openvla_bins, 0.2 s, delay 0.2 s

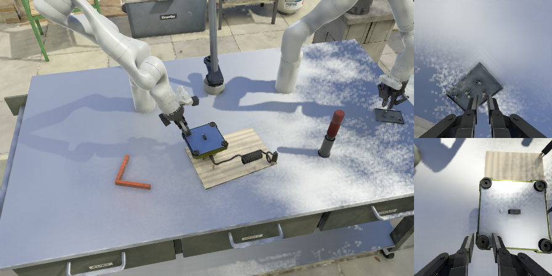R -82 -36 1302, 30 52 80, 45 67 -60, 31. L 774 -148 1486, 8 67 74, -60 -56 57, 16. Camera 1064, 0 -67 -74

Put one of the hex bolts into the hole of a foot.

128 128 128 128 128 128 93 128 134 135 128 128 128 47
